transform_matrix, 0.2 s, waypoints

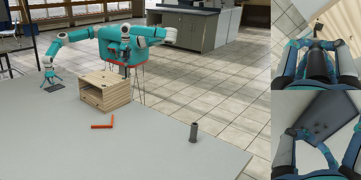R 567 -294 805, 0 0 -100, 5 100 0, 8, tips 0 -11 111, 96 0 108, 0 11 111, -92 0 112. L 330 330 1089, 2 -1 -100, 99 11 2, 22, tips 0 15 122, 17 0 122, 0 -20 122, -18 0 122. Base. Camera 1450 1383 1588, -68 -59 -43, -65 76 0
right matrix: -0.999 0.054 -0.002 0.567 0.054 0.999 -0.004 -0.294 0.002 -0.004 -1.000 0.805; gripper: 0.008; thumb: 0.000 -0.011 0.111; index: 0.096 0.000 0.108; middle: 0.000 0.011 0.111; ring: -0.092 0.000 0.112
left matrix: -0.106 0.994 0.018 0.330 0.994 0.107 -0.014 0.330 -0.016 0.016 -1.000 1.089; gripper: 0.022; thumb: 0.000 0.015 0.122; index: 0.017 0.000 0.122; middle: 0.000 -0.020 0.122; ring: -0.018 0.000 0.122
base: 0.000 0.000 0.000

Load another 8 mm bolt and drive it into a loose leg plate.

right matrix: -0.999 0.054 -0.004 0.566 0.054 0.999 0.004 -0.295 0.004 0.004 -1.000 0.802; gripper: 0.007; ring: -0.096 0.000 0.108
left matrix: -0.105 0.994 0.017 0.330 0.994 0.105 -0.015 0.331 -0.017 0.016 -1.000 1.083; gripper: 0.008; thumb: -0.001 -0.009 0.105; index: -0.017 0.007 0.096; middle: -0.004 0.010 0.102; ring: 0.019 0.007 0.092
base: -0.001 0.000 -0.001
